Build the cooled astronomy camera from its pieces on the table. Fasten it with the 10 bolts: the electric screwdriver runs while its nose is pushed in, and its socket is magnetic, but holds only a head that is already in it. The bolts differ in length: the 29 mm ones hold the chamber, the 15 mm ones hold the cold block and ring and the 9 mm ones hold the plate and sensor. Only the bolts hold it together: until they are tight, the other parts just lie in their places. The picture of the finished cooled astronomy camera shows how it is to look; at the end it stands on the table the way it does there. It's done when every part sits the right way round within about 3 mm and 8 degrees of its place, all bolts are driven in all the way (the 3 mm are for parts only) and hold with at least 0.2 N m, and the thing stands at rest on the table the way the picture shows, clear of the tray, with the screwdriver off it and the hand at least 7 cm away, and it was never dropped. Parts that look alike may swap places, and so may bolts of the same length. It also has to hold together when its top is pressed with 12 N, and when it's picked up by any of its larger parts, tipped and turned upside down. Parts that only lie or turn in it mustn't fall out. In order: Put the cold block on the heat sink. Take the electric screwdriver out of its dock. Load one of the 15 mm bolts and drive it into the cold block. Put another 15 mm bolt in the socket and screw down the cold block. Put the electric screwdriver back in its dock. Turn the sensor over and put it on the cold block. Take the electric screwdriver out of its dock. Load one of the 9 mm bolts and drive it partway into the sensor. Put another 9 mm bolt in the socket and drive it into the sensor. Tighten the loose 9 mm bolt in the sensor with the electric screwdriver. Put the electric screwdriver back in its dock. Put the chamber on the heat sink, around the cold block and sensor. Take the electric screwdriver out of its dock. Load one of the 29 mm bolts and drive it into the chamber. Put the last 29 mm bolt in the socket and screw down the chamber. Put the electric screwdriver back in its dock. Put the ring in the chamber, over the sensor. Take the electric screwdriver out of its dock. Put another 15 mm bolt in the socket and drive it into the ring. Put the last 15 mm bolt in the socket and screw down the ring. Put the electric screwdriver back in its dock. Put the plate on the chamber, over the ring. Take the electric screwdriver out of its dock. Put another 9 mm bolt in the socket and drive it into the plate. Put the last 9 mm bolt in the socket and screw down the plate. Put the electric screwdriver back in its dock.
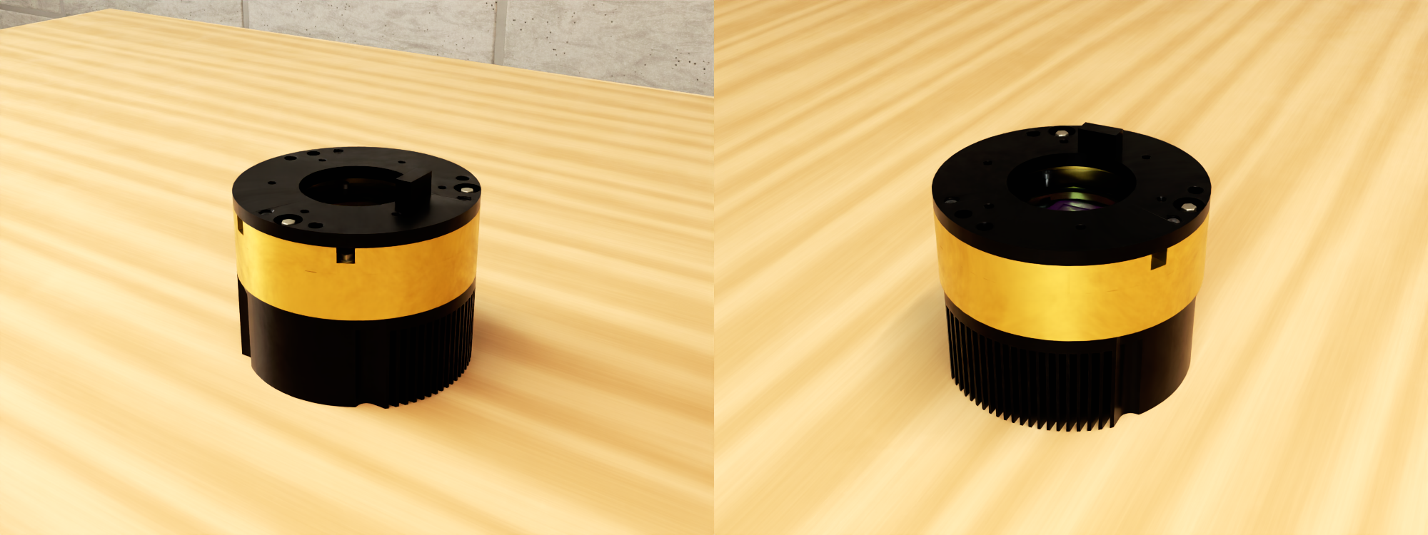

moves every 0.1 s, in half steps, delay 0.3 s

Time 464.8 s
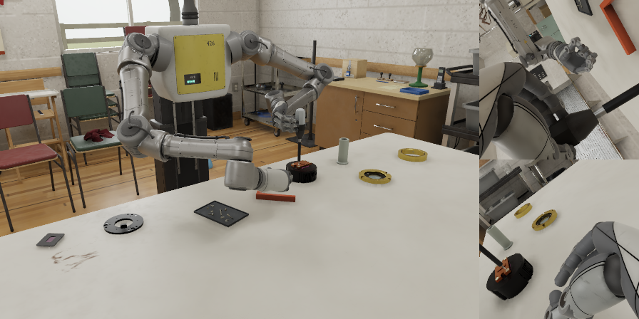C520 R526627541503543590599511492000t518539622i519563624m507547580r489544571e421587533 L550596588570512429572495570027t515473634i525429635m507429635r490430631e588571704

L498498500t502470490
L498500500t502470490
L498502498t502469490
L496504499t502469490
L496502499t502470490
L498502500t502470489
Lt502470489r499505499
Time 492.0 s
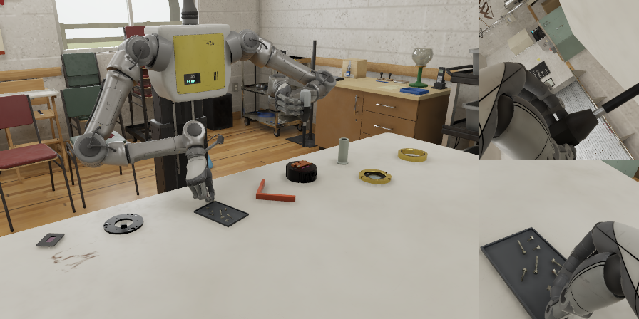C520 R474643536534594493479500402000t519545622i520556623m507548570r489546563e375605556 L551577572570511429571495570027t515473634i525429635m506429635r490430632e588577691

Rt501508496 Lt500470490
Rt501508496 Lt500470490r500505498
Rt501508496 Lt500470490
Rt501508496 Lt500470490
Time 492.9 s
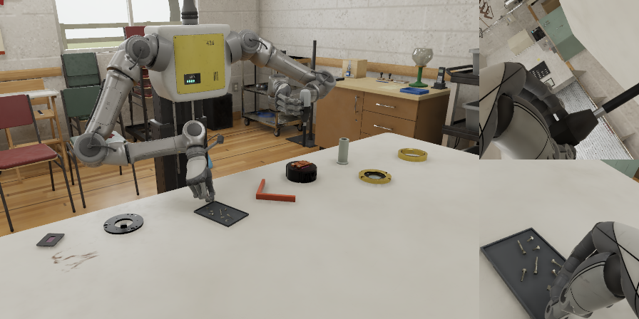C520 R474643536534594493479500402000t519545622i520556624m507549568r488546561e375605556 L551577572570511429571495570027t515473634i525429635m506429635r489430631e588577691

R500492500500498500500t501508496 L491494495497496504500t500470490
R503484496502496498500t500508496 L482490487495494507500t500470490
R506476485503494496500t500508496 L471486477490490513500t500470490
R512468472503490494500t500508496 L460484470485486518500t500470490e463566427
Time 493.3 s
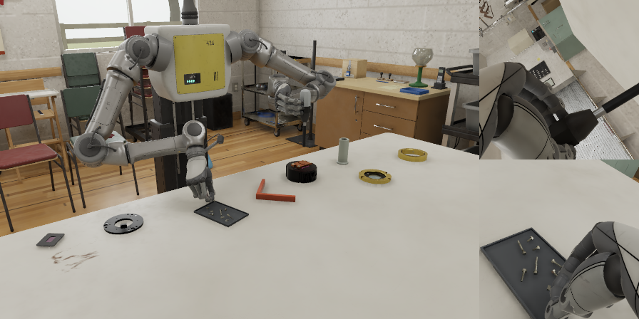C520 R474643536534594493479500402000t519545622i520556624m507549568r488546561e375605556 L551577572571511430571497571027t515473634i525429635m506429635r489430631e587579689

R521460457505486491500t500508496e494462459 L453486464482484522500t500470490
R527456445508480489500t500508496 L447490461480484523500t500470490
R532456438508476487500t500508496 L445496461476486525500t500470490
R532458438508474485500t500508496 L445504461474488524500t500470490
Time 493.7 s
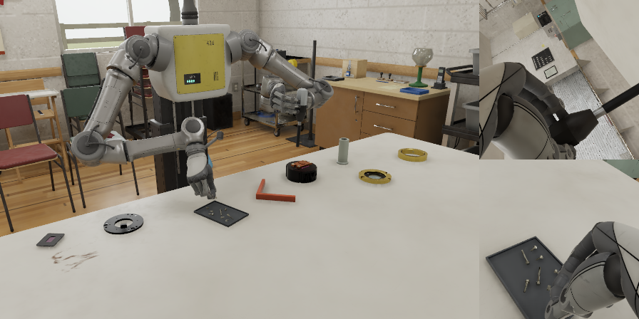C520 R476637531537593497485503401000t519545622i520556624m507549568r488546561e374601551 L545575567575513435564510576027t515473634i525429635m506429635r489430631e580591676

R532460440511472483500t500508496e482442459 L447512463472492522500t500470490e424560458
R529458442511470481500t500508496 L447516463471494520500t500470490
R527460445511470481500t500508496 L451524464471498520500t500470490
R525464453511470481500t500508496 L453528464471500520500t500470490e444532483
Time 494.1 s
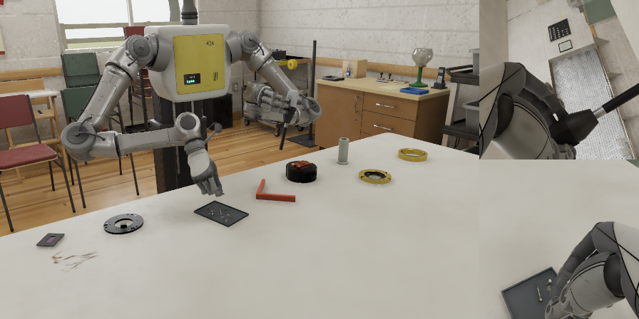C520 R484629519544589511503510401000t519545622i520556624m507549568r488546561e372589542 L534575558578516440552534578027t515473634i525429635m506429635r489430631e562607663

R525466459511470481500t500508496 L457536467469502517500t500470490
R522468465509470481500t500508497 L459540467469504517500t500470490
R517472470509470481500t500508497 L464540472471506516500t500470490
R514476476511470481500t500508497 L473534478476508512500t500470490
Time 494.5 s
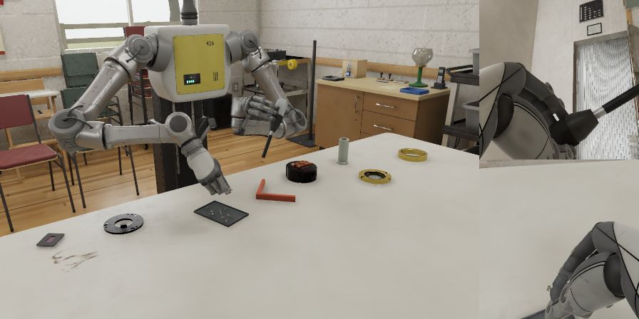C520 R489622510550582526523517404000t519545622i520556624m507549568r488546561e370581536 L525580551578515439545554571027t515473634i525429635m506429635r489430631e551614660

R511478481511470483500t500508496 L480526485483506507500t500470490
R508482487511470483500t500508496 L489516492489504504500t500469490
R505484493511472483500t500507496 L494506499t500469490
R502486498511472483500t500507496 L500500502498502502500t500469490
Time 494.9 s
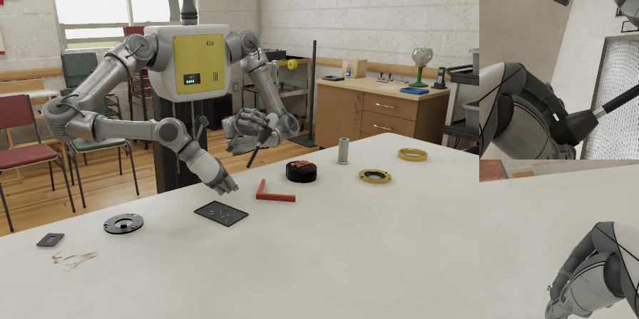C520 R494616503552571546549519415000t519545623i520556624m507549568r488546561e370567529 L516589543574510433540574554027t515473634i525429635m506429635r489430631e543617657

R499490506511470483500t500507496e524490488 Lt500469489
R498492514511470483500t500508497 Lt500469489
R497494522511470483500t500508497 Lt500469489
R494500527511470483500t500508497 Lt500469489
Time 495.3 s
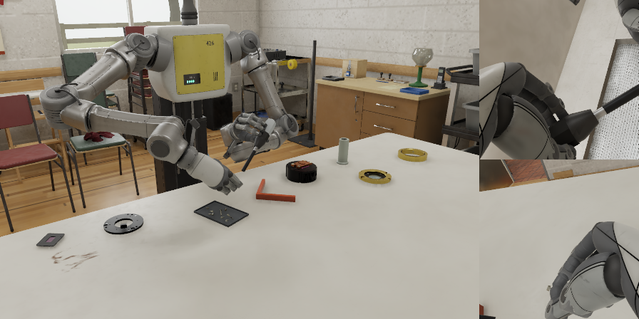C520 R495613502549561562568518429000t519545622i520556623m507549568r488546561e373561525 L515591542573508432539577551027t515473634i525429635m506429635r489430631e544617656

R491500529510472485500t500508496 Lt500469489
R491500529508478487500t500507496 Lt500469489
R492500523505484493500t500507496 Lt500469489
R493500517503490496500t500507496 Lt500469489
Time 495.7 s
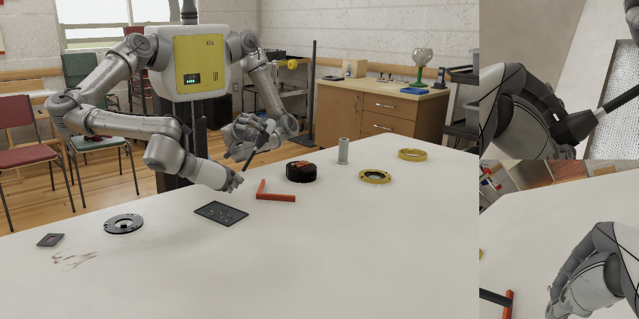C520 R494612506542551575582514444000t519545622i520556624m507549568r488546561e376567526 L515591542573509432539576551027t515473634i525429635m506429635r489430631e544617656

R496498510502494498500t500508497 Lt500469489
Rt500508497 Lt500469489
R502498502t500508497 Lt500469489
Rt500507496 Lt500469489
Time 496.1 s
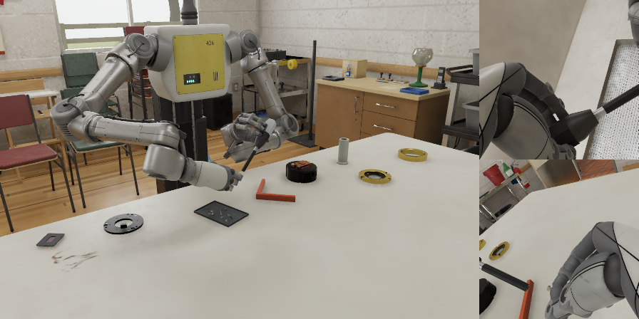C520 R492612511536545582589510456000t519545622i520556623m507549568r488546561e378572528 L515591542573509432539576551027t515473634i525429635m506429635r489430631e544617656

Rt500507496 Lt500469489
Rt500507496 Lt500469489
Rt500508497 Lt500469489
Rt500508497 Lt500469489
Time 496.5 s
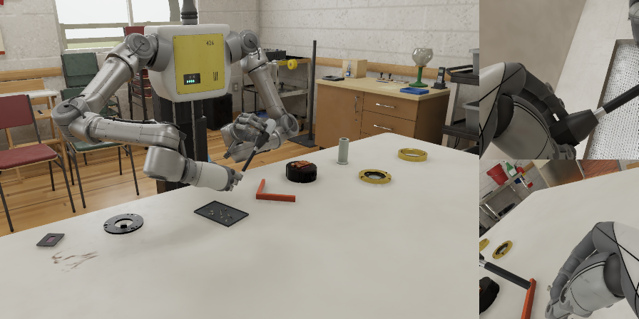C520 R492612511535545582589510456000t519545622i520556624m507549568r488546561e379572528 L515591542573509432539576551027t515473634i525429635m506429635r489430631e544617656

Rt500508497 Lt500469489
Rt500507496 Lt500469489
Rt500507496 Lt500469489
Rt500507496 Lt500469489
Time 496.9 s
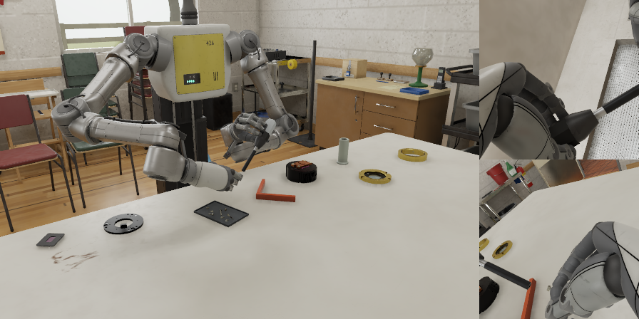C520 R492612511535545582589510456000t519545622i520556624m507549568r488546561e379572528 L515591542573509432539576551027t515473634i525429635m506429635r489430631e544617656

Rt500508497 Lt500469489
Rt500508497 Lt500469489
Rt500508497 Lt500469489
Rt500507496 Lt500469489
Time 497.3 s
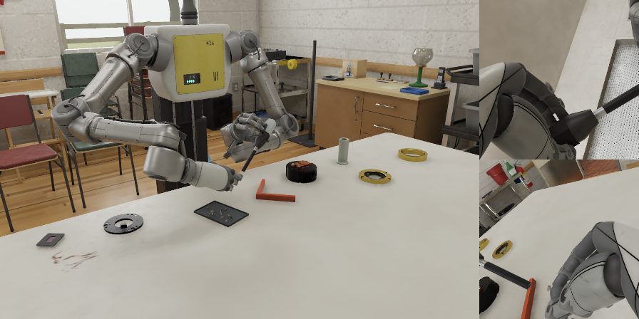C520 R492612511535545582589510456000t519545622i520556623m507549568r488546561e379572528 L515591542573509432539576551027t515473634i525429635m506429635r489430631e544617656

Rt500507496 Lt500469489
Rt500507496 Lt500469489
Rt500508497 Lt500469489
Rt500508497 L498494502502498500500t500469489
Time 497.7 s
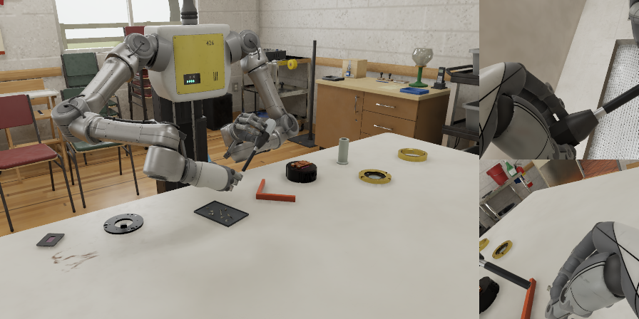C520 R492612511535545582589510456000t519545622i520556624m507549568r488546561e379572528 L515591542573509432539576551027t515473634i525429635m506429635r489430631e544617656

Rt500508497 L494492497504494503500t500469489
Rt500507496 L487486494507488505500t500469489
Rt500507496 L481480491513480506500t500469489
Rt500507496 L478474486515476508500t500469489e420514453
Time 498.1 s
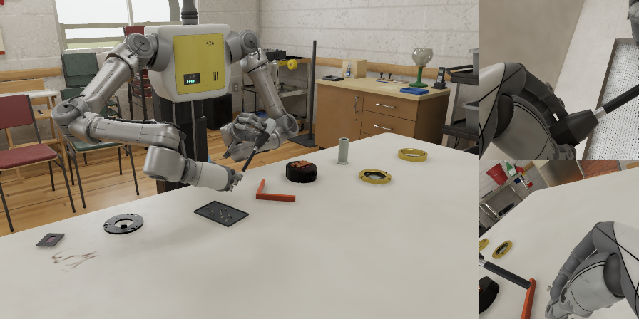C520 R492612511535545582589511456000t519545622i520556624m507549568r488546561e379572528 L515590542574510433538576553027t515473634i525429635m506429635r489430631e542618656

Rt500508497 L474472484515472510500t500469489
Rt500508497 L472472484517472509500t500469489
Rt500508497 L472472484519474509500t500469489e417490437
Rt500507496 L476476486515478508500t500469489e441480436
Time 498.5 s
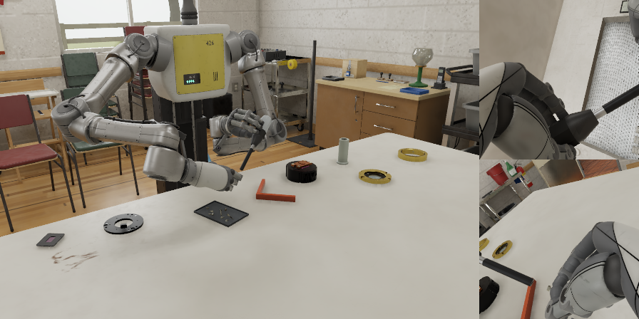C520 R492612511535545582589510456000t519545622i520556623m507549568r488546561e379572528 L511587539583521448523572566027t515473634i525429635m506429635r489430631e525621647

Rt500507496 L478484486511482508500t500469489e458478443
Rt500507496 L483492489507488505500t500469489e476480458
Rt500508497 L489500494504494503500t500469489e494484473
Rt500508497 L494502497t500469489e509488481
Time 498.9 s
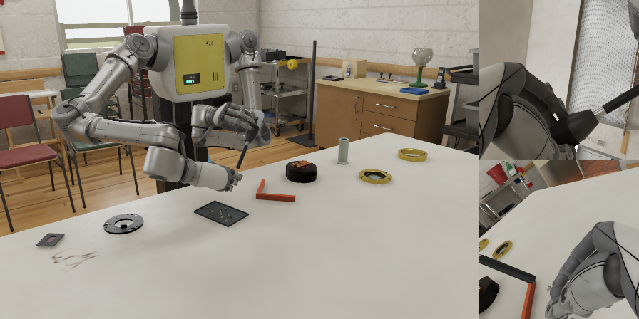C520 R492612511535545582589510456000t519545622i520556624m507549568r488546561e379572528 L506583536588530464509565575027t515473634i525429635m506429635r489430631e513619638

Rt500508497 L498502498t500469489e515490484
R500496502t500507496 Lt500469489
Rt500507496 Lt500469489
Rt500507496 Lt500469489
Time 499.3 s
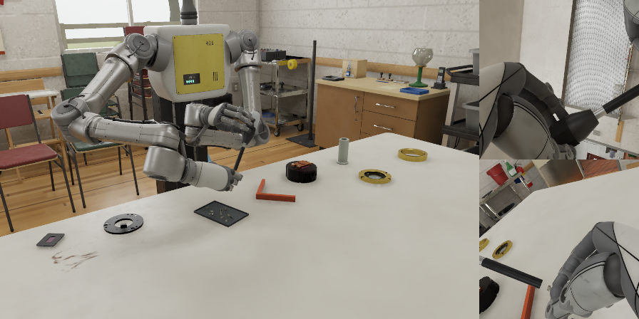C520 R492612511535545582589510456000t519545623i520556624m507549568r488546561e379572528 L504584534589532468504563577027t515473634i525429635m506429635r489430631e512615631

Rt500508497 Lt500469489
Rt500508497 Lt500469489
Rt500508497 Lt500469489
Rt500507496 Lt500469489
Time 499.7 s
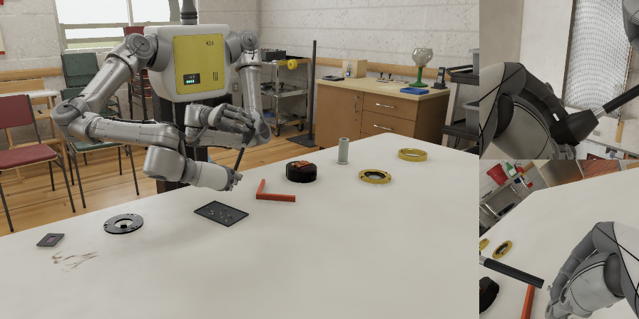C520 R492612511535545582589510456000t519545622i520556624m507549568r488546561e379572528 L504584534589532468504563577027t515473634i525429635m506429635r489430631e513615630

Rt500507496 Lt500469489
Rt500507496 Lt500469489
Rt500508497 Lt499469489
Rt500508497 Lt499469489
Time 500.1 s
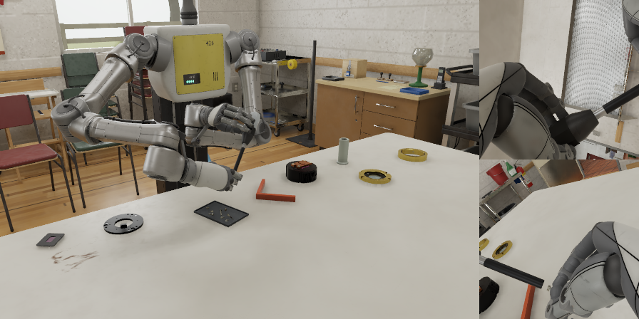C520 R492612511535545582589510456000t519545622i520556624m507549568r488546561e379572528 L504584534589532468504563577027t515473634i525429635m506429635r489430631e512615630

Rt500508497 Lt499469489
Rt500507496 Lt499469489
Rt500507496 L497498504t499469489e505494491
Rt500507496 L496500501t499469489e512490486
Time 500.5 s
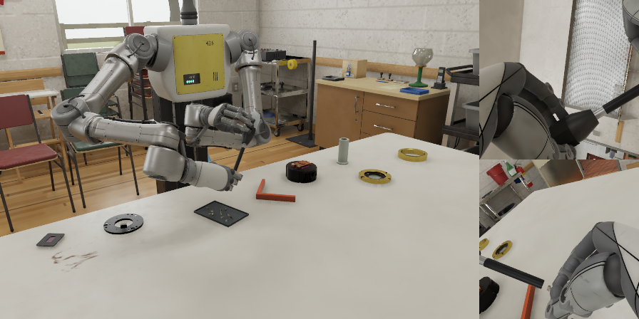C520 R492612511535545582589510456000t519545623i520556624m507549568r488546561e379572528 L504584534589532468504563577027t515473634i525429635m506429635r489430631e512615631

Rt500508497 L496500499t499469489e513488484
Rt500508497 L498500500t499469489e513488484
Rt500508497 L498500500t499469489e512490486
Rt500507496 Lt499469489e512490486
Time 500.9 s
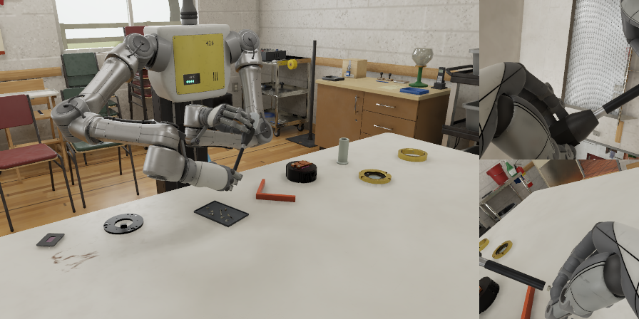C520 R492612511535545582589510456000t519545622i520556624m507549568r488546561e379572528 L503585534589532468504564577027t515473634i525429635m506429635r489430631e515614629

Rt500507496 L500498502t499469489e512488486
Rt500507496 L500500502t499469489e514488486
Rt500508497 Lt499469489e514488486
Rt500508497 Lt499469489e512488486
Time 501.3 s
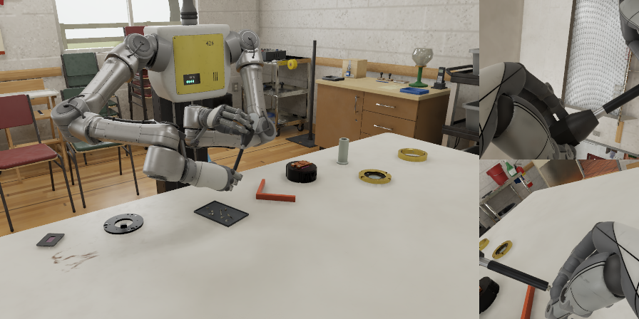C520 R492612511535545582589510456000t519545622i520556624m507549568r488546561e379572528 L503585533589532468504563577027t515473634i525429635m506429635r489430631e517612626

Rt500508497 Lt499469489
Rt500507496 Lt499469489
Rt500507496 Lt499469489
Rt500507496 Lt499469489
